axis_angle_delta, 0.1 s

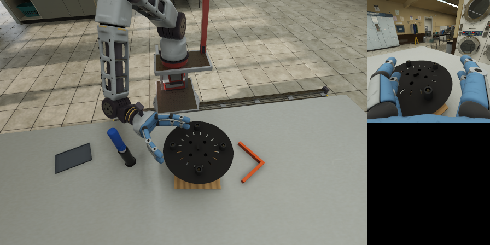R 947 -55 229, 64 77 -5, 77 -64 0, 126, tips 18 -74 146, 18 73 147, -18 73 147, -18 -73 147. Base. Camera 1235 -47 672, -62 6 -78, 13 99 -3

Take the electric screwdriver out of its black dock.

position: 0.0 0.0 0.0; thumb: 0.0 0.0 0.0
base: 0.0 0.0 0.0
